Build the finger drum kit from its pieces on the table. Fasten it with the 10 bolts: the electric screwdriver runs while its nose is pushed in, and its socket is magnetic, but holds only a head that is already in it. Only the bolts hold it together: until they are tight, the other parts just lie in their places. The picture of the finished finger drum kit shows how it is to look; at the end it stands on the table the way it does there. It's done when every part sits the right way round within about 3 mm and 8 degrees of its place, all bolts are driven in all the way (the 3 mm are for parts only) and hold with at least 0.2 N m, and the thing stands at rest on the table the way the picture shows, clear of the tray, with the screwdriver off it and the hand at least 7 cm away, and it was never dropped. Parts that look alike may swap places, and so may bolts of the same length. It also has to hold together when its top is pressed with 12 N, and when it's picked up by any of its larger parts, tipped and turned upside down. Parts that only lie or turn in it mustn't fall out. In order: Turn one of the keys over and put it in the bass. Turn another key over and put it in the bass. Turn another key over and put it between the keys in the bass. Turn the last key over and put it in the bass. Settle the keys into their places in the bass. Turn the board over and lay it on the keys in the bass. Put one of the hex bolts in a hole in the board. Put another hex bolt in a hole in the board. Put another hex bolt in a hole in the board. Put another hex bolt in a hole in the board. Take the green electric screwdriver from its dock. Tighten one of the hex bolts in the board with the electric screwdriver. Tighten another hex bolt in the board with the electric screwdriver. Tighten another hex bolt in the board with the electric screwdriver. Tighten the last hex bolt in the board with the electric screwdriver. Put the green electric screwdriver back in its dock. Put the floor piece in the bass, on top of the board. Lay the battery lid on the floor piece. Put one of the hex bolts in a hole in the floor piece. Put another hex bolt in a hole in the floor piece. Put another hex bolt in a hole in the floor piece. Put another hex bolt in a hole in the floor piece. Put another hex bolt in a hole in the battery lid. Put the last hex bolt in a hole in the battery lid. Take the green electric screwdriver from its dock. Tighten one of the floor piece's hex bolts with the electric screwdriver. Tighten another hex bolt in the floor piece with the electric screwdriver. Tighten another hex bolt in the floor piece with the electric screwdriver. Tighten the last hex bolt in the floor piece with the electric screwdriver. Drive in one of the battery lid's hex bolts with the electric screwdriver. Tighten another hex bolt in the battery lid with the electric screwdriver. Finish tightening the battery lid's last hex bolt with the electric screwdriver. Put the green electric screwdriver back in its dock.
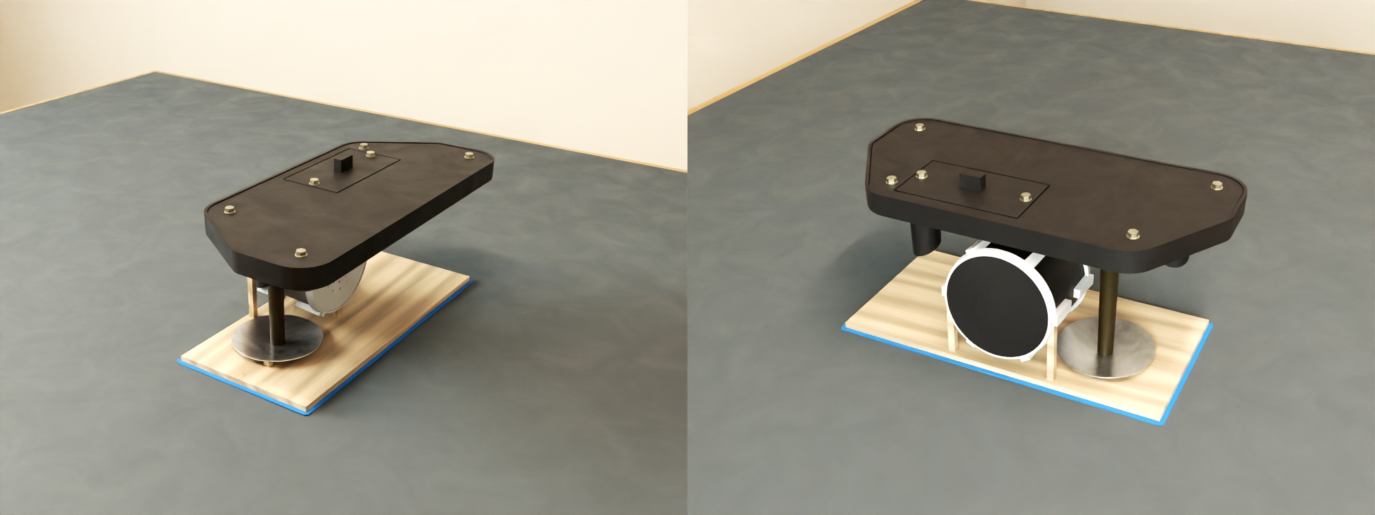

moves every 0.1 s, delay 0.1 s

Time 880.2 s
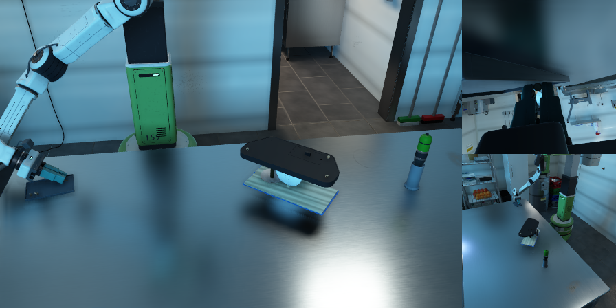C533 R366707525585553504495500600008e350630582

R502488501
R509482501500500502500
R518480502500500503500
R532480503500500505500
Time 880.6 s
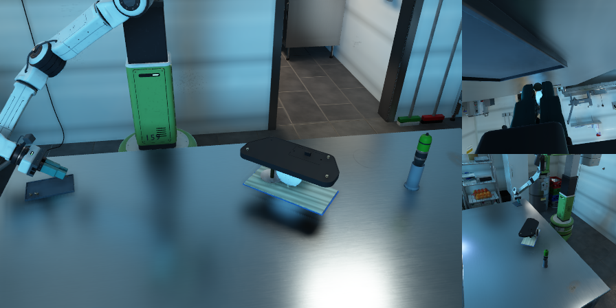C533 R370701525583555504495500600008e347626589

R541482503501500507500
R547483503501500508500
R550483504500500509500
R551483504500501510500
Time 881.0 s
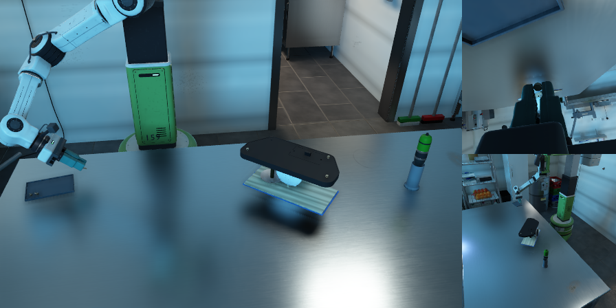C533 R389694526576565505495499600008e345622599

R552483504500501511500
R551483504500500511500
R551483504501500511500
R550484504501501512500e492485474
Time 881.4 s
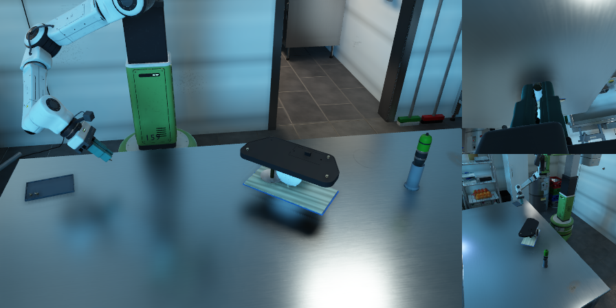C533 R411687528564577505496497600008e341615597

R551485504500501512500
R550486504500501512500
R550486504500501513500e503494443
R550486504500501513500
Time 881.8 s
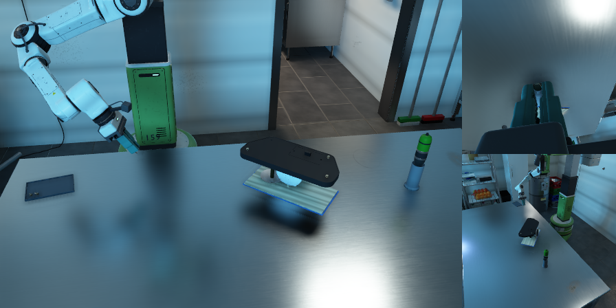C533 R435680530547588504498497600008e340610577

R551487504500501513500
R551488504501501513500e535514424
R551489504501501513500
R552489504500501514500
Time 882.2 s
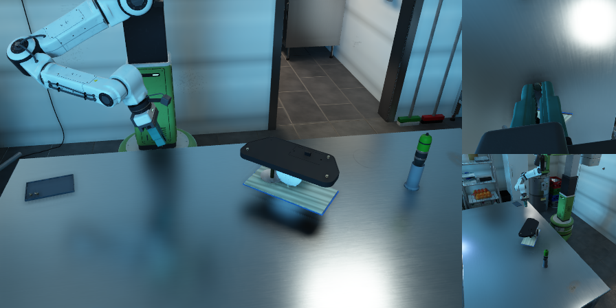C533 R457675532529596504499496600008e354615546

R552489504499501514500e572514427
R552490504500501513500
R551491504500501513500
R552492505499501513500
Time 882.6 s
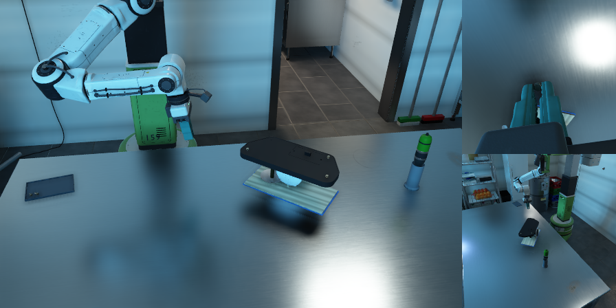C533 R478671533510599503502496600008e387619518

R552492505499501513500
R552492505500501513500e587487472
R552493505500500512500e586475478
R553493505499500512500e584466485
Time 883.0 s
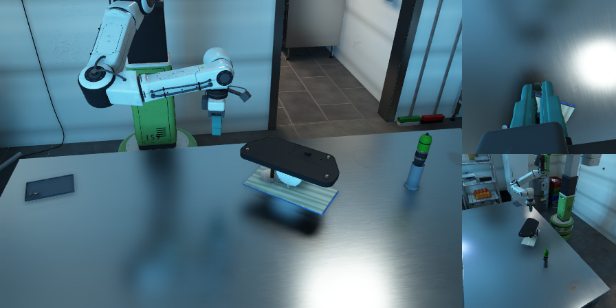C533 R498668535493600503503497600008e424613506

R554493504499500511500
R554496504499501510500e575480507
R552499505499501510500e572477512
R550498504499500509500
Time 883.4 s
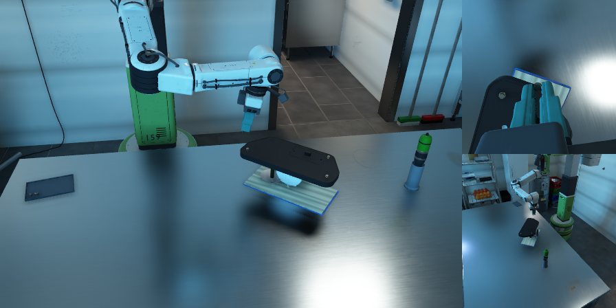C533 R520667537476597502505499600008e457602507

R546498504499500508500
R537503504500500506500
R528508503500500504500
R515511500
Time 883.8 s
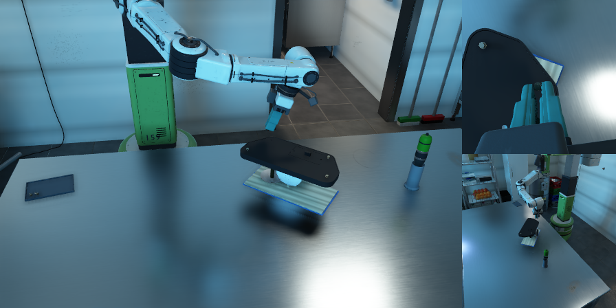C533 R537668539466594502505500600008e477599517

R506512499
R501508499
hold
hold
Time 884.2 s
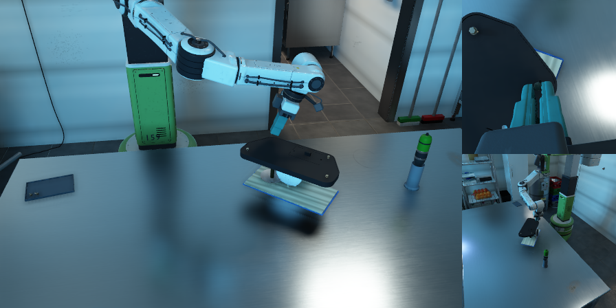C533 R538671539466594502505500600008e479601518

hold
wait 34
R500503500
R500508500
R500510501
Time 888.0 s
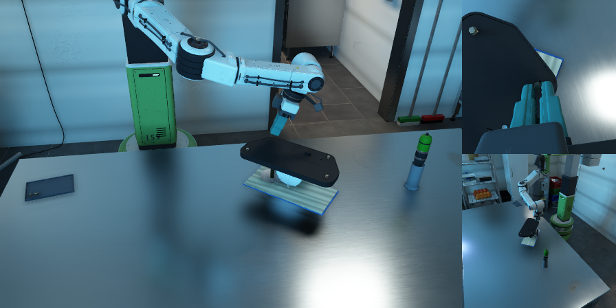C533 R538672538466594502505500600008e479602518

R500509500
R500505500
R500502500
R500500500
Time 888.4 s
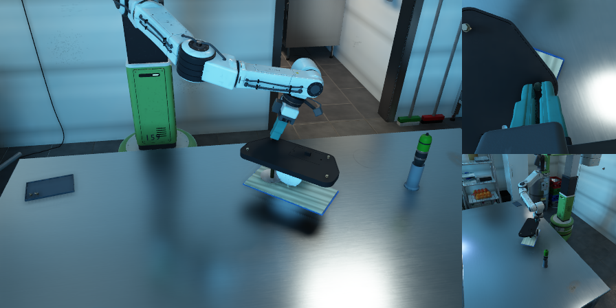C533 R538675539466594502505500600008e479603519

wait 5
R500500500
R500501500
R500502500
R500503500
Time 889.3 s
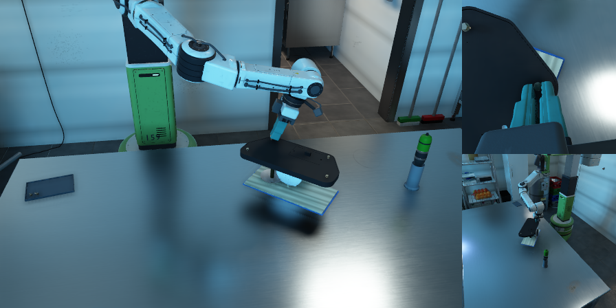C533 R538675538466594502505500600008e479603519

hold
hold
hold
hold
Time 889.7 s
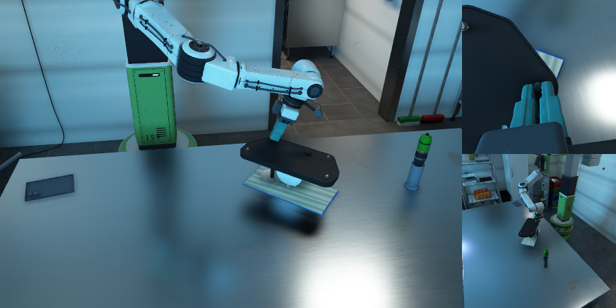C533 R538676538466594502505500600008e479603519

hold
hold
hold
hold
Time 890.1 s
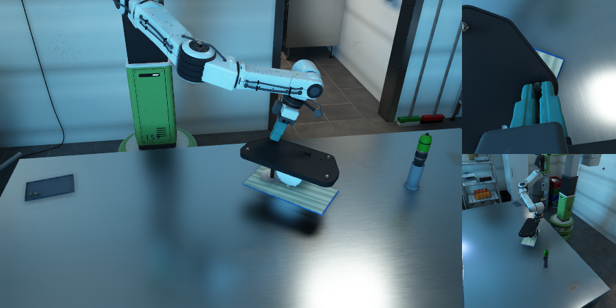C533 R538676538466594502505500600008e479603519

R500501500
hold
R500501500
hold
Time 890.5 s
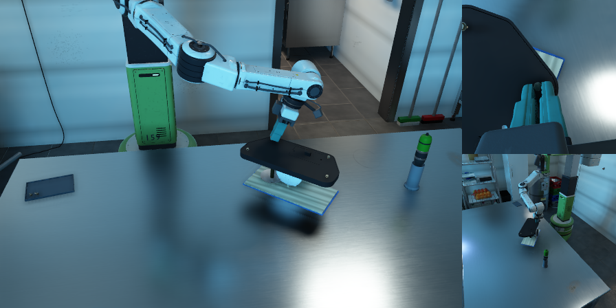C533 R538677538466594502505500600008e479604519

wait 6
R500500500500500500507
hold
hold
hold
hold
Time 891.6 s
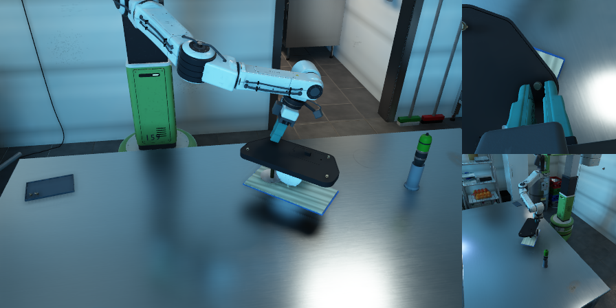C533 R538677538466594502505500600015e479604519

hold
hold
hold
hold
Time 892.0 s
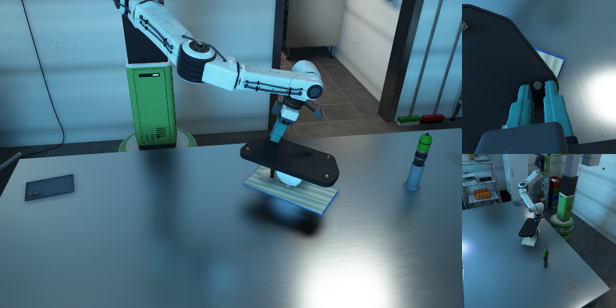C533 R538677538466594502505500600015e479604519

hold
hold
hold
hold
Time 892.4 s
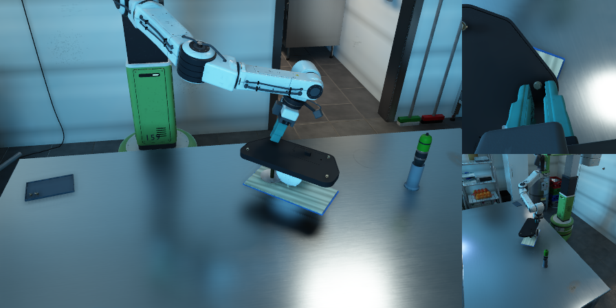C533 R538677538466594502505500600015e479604520

hold
hold
hold
hold
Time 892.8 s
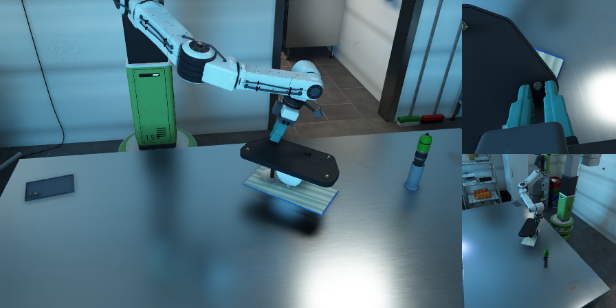C533 R538677538466594502505500600015e479604520

hold
hold
hold
hold
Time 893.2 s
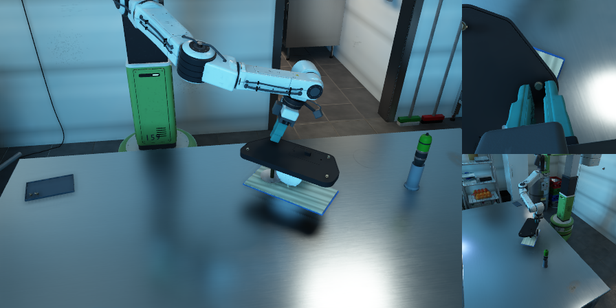C533 R538677538466594502505500600015e479604520

hold
hold
hold
hold
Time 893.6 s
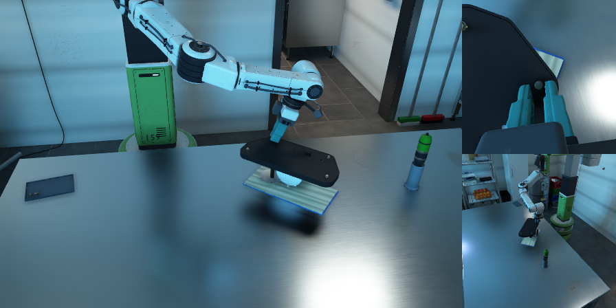C533 R538677538466594502505500600015e479604520

hold
hold
hold
hold
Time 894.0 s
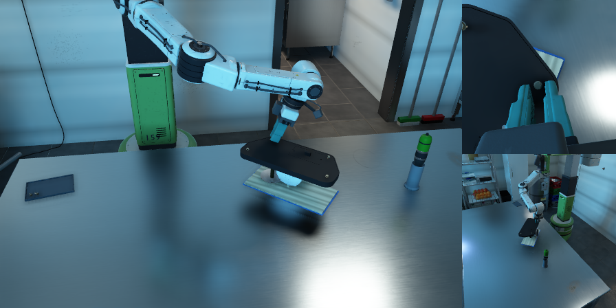C533 R538677538466594502505500600015e479604520

hold
hold
hold
hold
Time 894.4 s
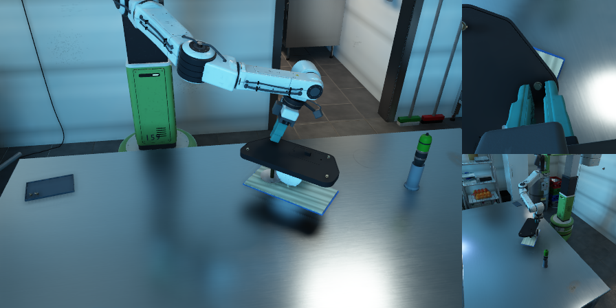C533 R538677538466594502505500600015e479604520

hold
hold
hold
hold
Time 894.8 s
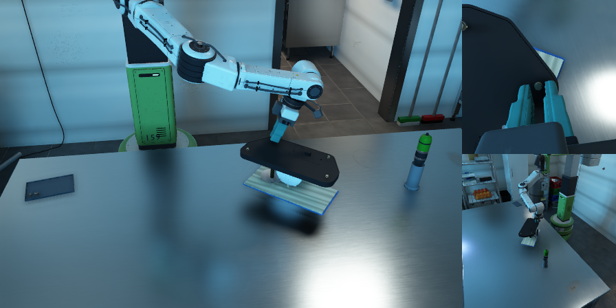C533 R538677538466594502505500600015e479604520

hold
hold
hold
hold
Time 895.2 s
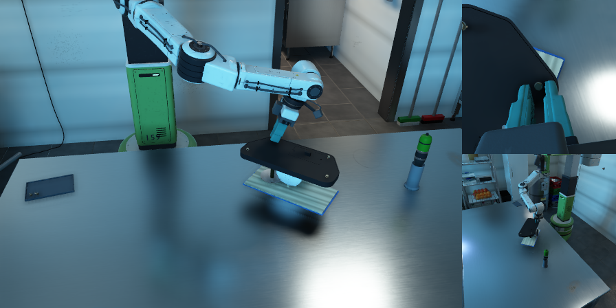C533 R538677538466594502505500600015e479604520

hold
hold
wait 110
R500499500
R499494500
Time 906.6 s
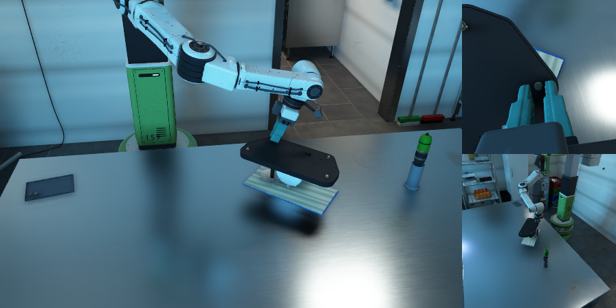C533 R538677538466594502505500600015e480604519

R498488500
R491483498499503501500
R481481496498508502504
R469483493497513502500e474490481
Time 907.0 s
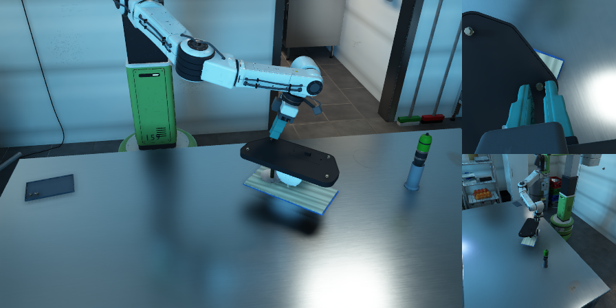C533 R536671538466594502508501600015e476601516

R458488491496517503503e466487477
R450491489495521505500e462485476
R447494489494524506504e459484478
R446497488494525506500
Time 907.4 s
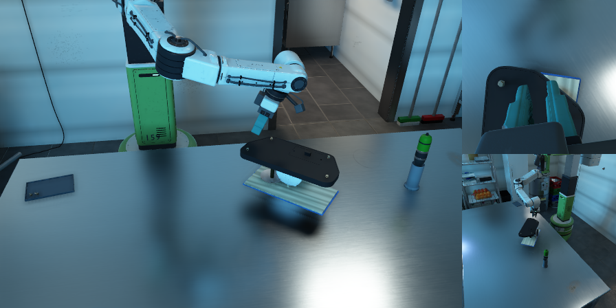C533 R518667534462592505534509594019e460595506

R445501488493526507503
R445505488492527508500
R446505489492527508500
R447505489491527508500
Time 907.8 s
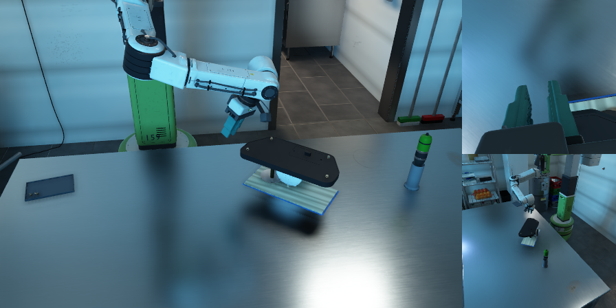C533 R492668528456589512568524569021e440594501

R448506490491527509500e461489494
R449506490490527510500
R449505489490527510504
R450505490490526510500
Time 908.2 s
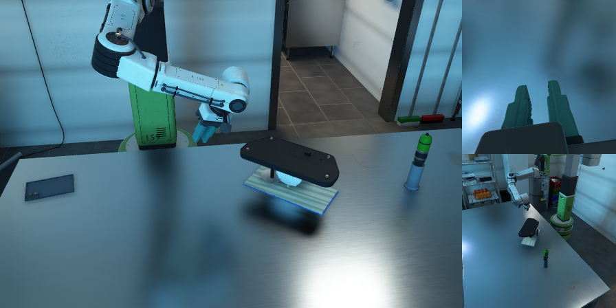C533 R470670524451585518585542533021e423591499

R451506491489525510505
R452506493488525511500
R451506494488525511506
R452506494488525512500
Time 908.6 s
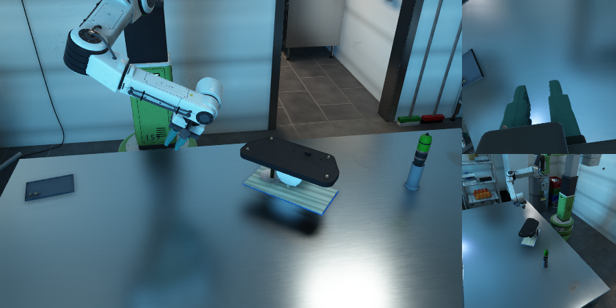C533 R449673520446581523582557493027e407589501

R453507493488524512500
R454507493488524512500
R453507493487523513500
R453507494486523513500
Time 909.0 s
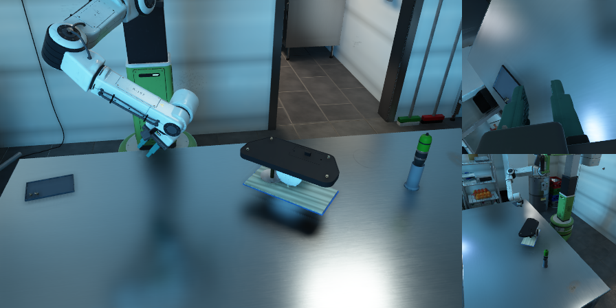C533 R432676518442576529565565459027e394587504

R454507494486523513500
R453508494486522514500
R452509494486521515500
R452509494486521515500
